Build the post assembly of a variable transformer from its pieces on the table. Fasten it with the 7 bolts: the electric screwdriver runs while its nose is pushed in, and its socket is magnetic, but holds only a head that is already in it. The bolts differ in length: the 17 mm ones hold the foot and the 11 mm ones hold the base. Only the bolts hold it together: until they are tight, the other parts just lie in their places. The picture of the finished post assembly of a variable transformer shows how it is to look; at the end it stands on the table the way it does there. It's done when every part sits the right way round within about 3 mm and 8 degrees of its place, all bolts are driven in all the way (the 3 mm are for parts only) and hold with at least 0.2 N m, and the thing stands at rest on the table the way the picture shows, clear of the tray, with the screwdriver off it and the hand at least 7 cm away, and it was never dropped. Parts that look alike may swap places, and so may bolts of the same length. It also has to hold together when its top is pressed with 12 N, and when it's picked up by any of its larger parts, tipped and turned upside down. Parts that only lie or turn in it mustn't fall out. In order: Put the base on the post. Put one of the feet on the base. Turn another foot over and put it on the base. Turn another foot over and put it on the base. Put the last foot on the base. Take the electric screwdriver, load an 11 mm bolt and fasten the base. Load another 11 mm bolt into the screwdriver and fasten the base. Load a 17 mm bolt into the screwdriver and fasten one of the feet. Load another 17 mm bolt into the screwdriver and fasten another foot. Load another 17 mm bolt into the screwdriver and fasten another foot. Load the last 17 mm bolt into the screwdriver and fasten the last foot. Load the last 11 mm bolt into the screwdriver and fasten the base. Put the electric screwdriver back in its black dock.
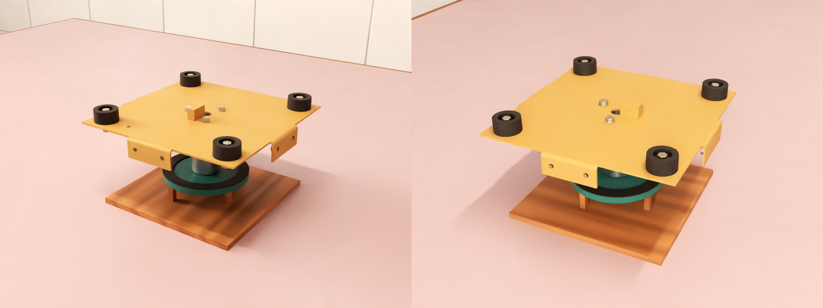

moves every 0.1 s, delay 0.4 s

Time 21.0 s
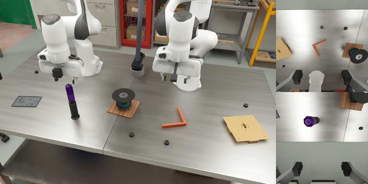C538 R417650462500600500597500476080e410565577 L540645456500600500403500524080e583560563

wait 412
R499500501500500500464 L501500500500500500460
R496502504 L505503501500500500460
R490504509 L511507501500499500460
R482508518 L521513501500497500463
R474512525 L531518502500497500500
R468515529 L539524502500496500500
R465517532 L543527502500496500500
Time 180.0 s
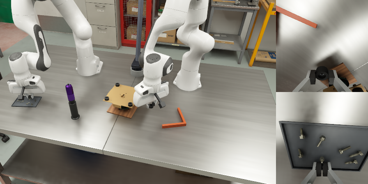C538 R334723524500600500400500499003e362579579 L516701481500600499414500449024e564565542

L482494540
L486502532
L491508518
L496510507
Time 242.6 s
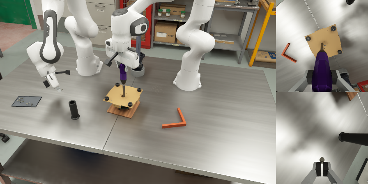C538 R390701513546585474528458414003e401563583 L480656499500600500426500567034e575560558

R534490500506514473500 L500505500
R536490499507513472500
R536491499508511472500
R534493498508509473500
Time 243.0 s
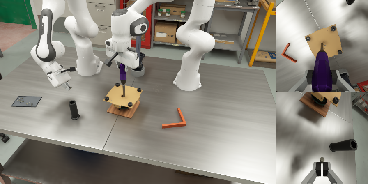C538 R403698512563569464492460409003e401563584 L480656499500600500426501567034e575560558

R529495497507507476500
R524497495506505481500
R518500495503503490500
R513502496
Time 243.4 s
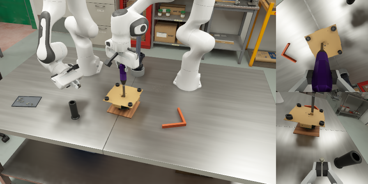C538 R418694512577545455460480410003e400564582 L480656499501600500426500567034e575560557

hold
hold
R500500500
hold
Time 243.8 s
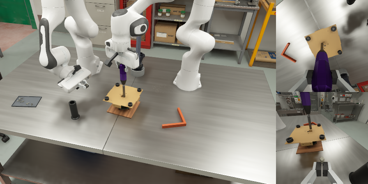C538 R429692510583528452450501413003e396566575 L480656499500600500425500566034e575560557

L500500501500498500500
L500498500500497500500
L500497500500497500500
L500496500
L500494500500498500500
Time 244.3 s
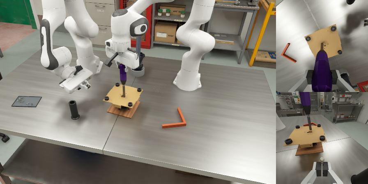C538 R431693510583527452450500414003e397567575 L480656499500600500426500567034e575560557

L500490500
L500487500
L500485500500499500500
L500484500
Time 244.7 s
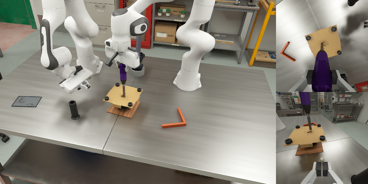C538 R431693510583527452450500414003e397567575 L480656499500600500423501564034e575560558

L500485500
L500488500
L500492500
L500496500
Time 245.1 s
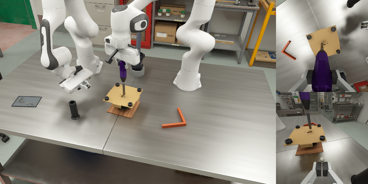C538 R431693510583527452450500414003e397567575 L480650499500600500422500562034e577560559

hold
hold
hold
hold
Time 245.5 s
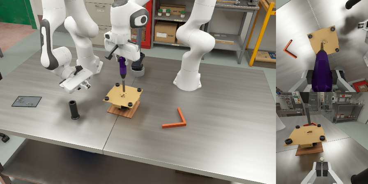C538 R431693510583527452450500414003e397567575 L480646499500600500422500562034e578560560

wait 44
L499498500
L495497501500501500500
L489496503500502500500
L478493506500504500500
L468490508500506500500
L459487509500507500500
L454486509500507501500
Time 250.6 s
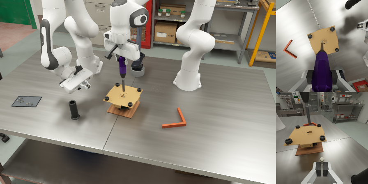C538 R431693510583527452450500414003e397567575 L479646499500600500422500563034e578560560

L452486510500508501500
L453487509500508500500
L453487508500508500500
L453489509500507501500
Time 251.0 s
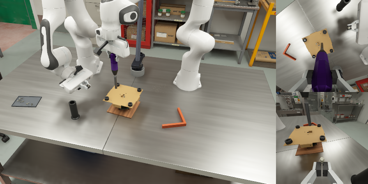C538 R431693510583527452450500414003e397567575 L467642502501600500427501569034e570561556

L457495508500507501500
L464502507500507500500
L478508504
L491509502500501501500
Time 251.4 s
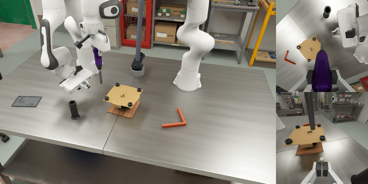C538 R431693510583527452450500414003e397567575 L443636507501600500437501578034e553567548

L498505499
L500501500
hold
hold
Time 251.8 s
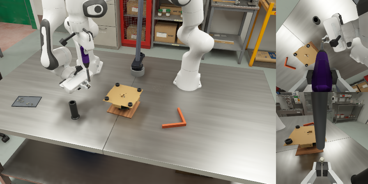C538 R431693510583527452450500413003e397567575 L431638509501600500443501582034e545572544

hold
hold
hold
hold
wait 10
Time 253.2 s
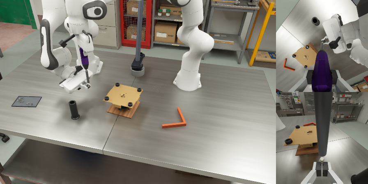C538 R431693510583527452450500414003e397567575 L430639509500600500443500582034e545572544

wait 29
L500500500
L499501501
L499502502e498501503
L499502501
L500502500
L501502500
L501502501
L500501500
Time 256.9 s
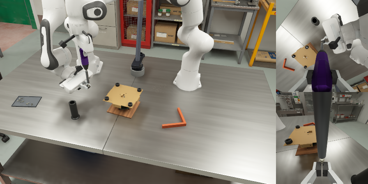C538 R431693510583527452450500414003e397567575 L430640510500600500443500582034e544572545

L500501500
L500501500
hold
L500501500
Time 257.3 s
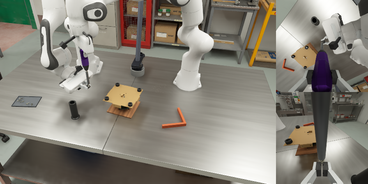C538 R431693510583527452450500414003e397567575 L430641510500600500443500582034e544572545

hold
L500502500
hold
L499500499
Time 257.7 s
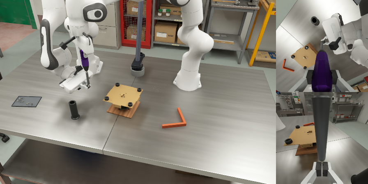C538 R431693510583527452450500414003e397567575 L430642510500600500443500582034e544572545

L500499499
hold
R500499500 L501500500
L501500501
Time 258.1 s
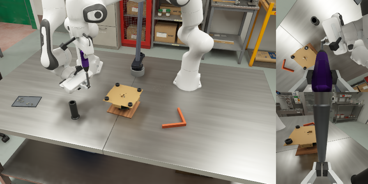C538 R431693510583527452450500414003e397567575 L430643510500600500443500582034e544572545

R500500500
L500499501
L499499501
hold
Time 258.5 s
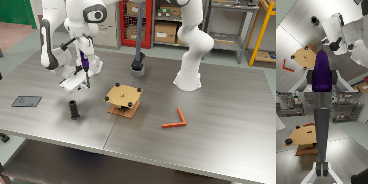C538 R431693510583527452450500414003e397567575 L430643510500600500443500582034e544572545

L499499500
L499499499501500500500
hold
L500500500
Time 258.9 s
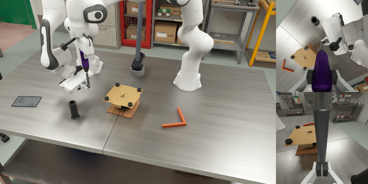C538 R431693510583527452450500413003e397567575 L430643510500600499443501582034e544572545

L501500501
hold
L500500500
hold
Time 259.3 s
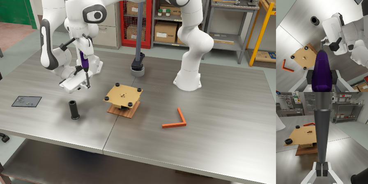C538 R430693510583527452450500414003e397567575 L430643510501600500443500582034e543572545

hold
hold
hold
hold
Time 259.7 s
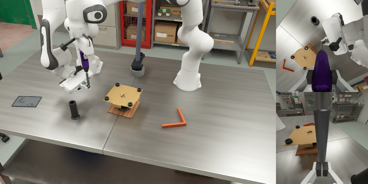C538 R431693510583527452450500414003e397567575 L430643510501600500443500582034e544572545

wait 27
R500500500500500500515
R500500500500500500506
L500500500
hold
R500500500
hold
hold
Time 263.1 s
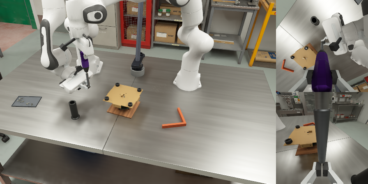C538 R431693510583527452450500414016e397567575 L430644510501600500443500582034e544572545

R496499502 L500494500
R491498505 L501488500
R483496509499499502500 L513488499
R477495511497498505505 L530494498
R477497508494496513500 L544499498
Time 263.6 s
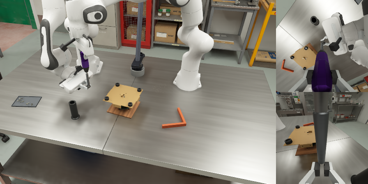C538 R431693510583527452450500414008e397567575 L430644510500600500443500582034e544572545

R482500504490493521500 L552502498
R484502501489490526500 L554504498
R483504500489488527497 L554505498
R481504500490486527500 L553504499
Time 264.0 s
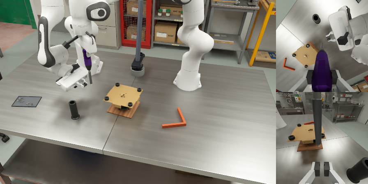C538 R424691513583529452451497413008e397565579 L436640509500600500443500582034e549569547

R480504499491486526500 L552504499
R480504499491485526500 L547507499
R482505499492483525500 L540512499
R483505499493481525500 L526514498
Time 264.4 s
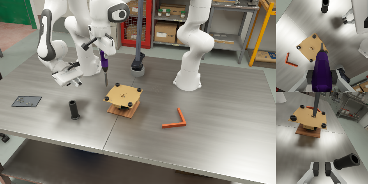C538 R415692515574552458474465410013e404562588 L462643509500600500443500582034e571561557

R484505499494481525500 L513512498
R484505500495480524500 L504507500
R484504500497479523500 L500502500
R483504500498478522500
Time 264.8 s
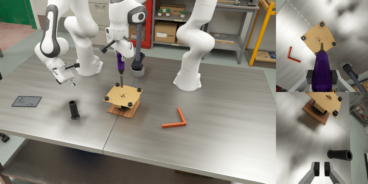C538 R407694514560572466511450414009e407561590 L481647508500600500443500582034e582560563

R483505500499477521500
R483506500501476520500
R483505499502475520500
R483504499503475519500
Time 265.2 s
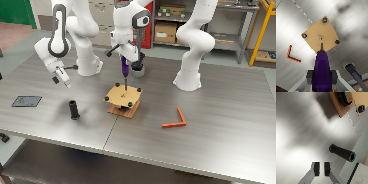C538 R399696515541588477553456427009e409561591 L483650508501600500443500582034e582560563

R483504500504475518500
R483505500504474515500
R483505500504473511500
R482504499502471507500
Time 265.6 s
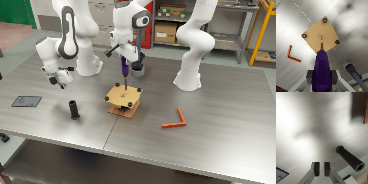C538 R393698515522597488582475449009e408561589 L483650508501600500443500582034e582560563

R482503499500470503500
R481504499500470500500
R481505499500470500500
R481505499500470500500
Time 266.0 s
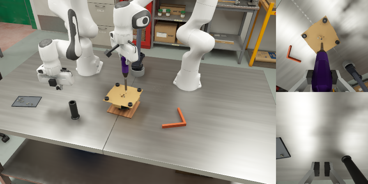C538 R385700515502600500599498485009e405562586 L483650508500600500443500582034e582560563

R481503500500470500500
R481503499500470500500
R481503499499470500500
R482504500500470500500
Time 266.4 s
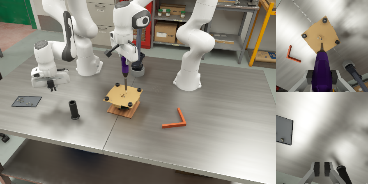C538 R377702514500600500595500532009e400563583 L483650508500600500443500582034e582560563

R482504500500470500500
R481504499500470500500e484504498
R481504500500470500500
R481504499499470500500
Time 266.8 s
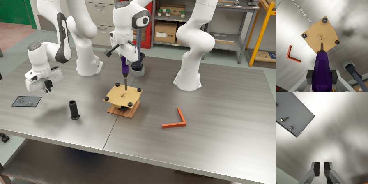C538 R369703514500600500570500571009e395564581 L483650508501600500443500582034e582560563

R481504500499470500500
R481504500500470500500
R481504499500470501500
R479504500500470501500
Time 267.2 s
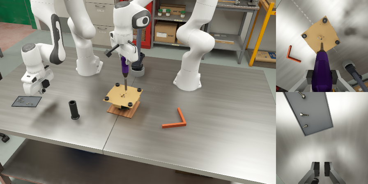C538 R360705513500600501530499595009e389566580 L483650508500600500443500582034e582560563

R478505501500470500500
R478506500500470500500
R479507499500471500500
R481508499500471500500
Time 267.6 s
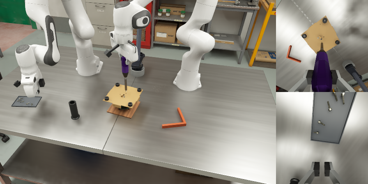C538 R352707513500600500484500599009e383568580 L483650508500600500443500582034e582560563

R484509499500470500500
R487509499499472500500
R489509499499476500500
R492511500500485500500
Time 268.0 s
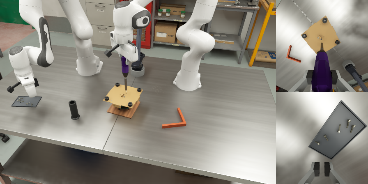C538 R343709513500600500441500581009e375571580 L483650508500600500443500582034e582560563

R496512500
R499509501500500500500
hold
hold
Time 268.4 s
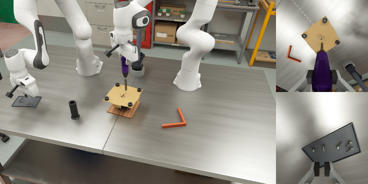C538 R337713513500600500413500549009e368575580 L483650508500600500443500582034e582560563

hold
hold
hold
hold
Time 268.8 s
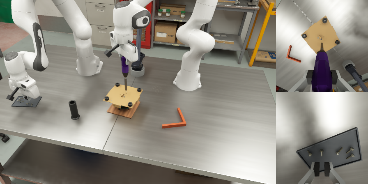C538 R336717513500600500411500545009e365578579 L483650508501600500443500582034e582560563

hold
hold
hold
hold
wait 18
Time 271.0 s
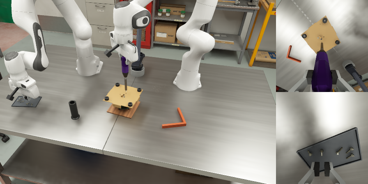C538 R336717513500600500411500545009e365578579 L483650508501600500443500582034e581560563

hold
hold
hold
hold
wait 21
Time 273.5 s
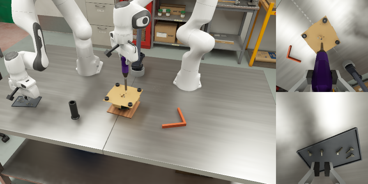C538 R336717513500600500411500545009e365578579 L483650508501600500443500582034e582560563

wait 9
R500502500 L500500500
R501504500 L500501499
R501508500 L500502499
R500512500 L500502499
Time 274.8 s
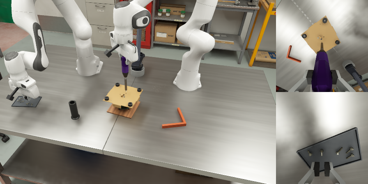C538 R336717513500600500411500545009e365578579 L483650508501600500443500582034e581560563

R500513501500499500500
R500509501 L499501500
R501506500 L499501500
L500502500
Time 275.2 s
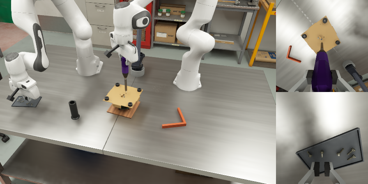C538 R336718513500600500411500545009e364579578 L483651507501600500443500582034e581560563

R500502500
L500500500
R500501500
R500500499500500500491 L500500500
